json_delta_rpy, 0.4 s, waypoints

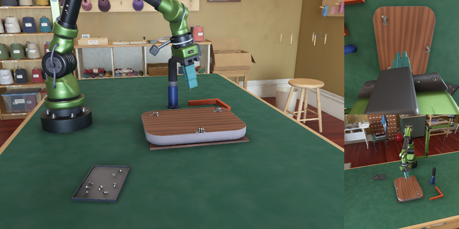R 413 -142 160, 24 6 -97, 20 -98 -1, 5. Camera 200 -1078 375, 15 94 -32, 99 -16 -1

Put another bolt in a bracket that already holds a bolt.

{"arm": {"position": {"x": -44.1, "y": 32.9, "z": -12.5}, "rotation": {"roll": -3.8, "pitch": 16.6, "yaw": -30.2}}}
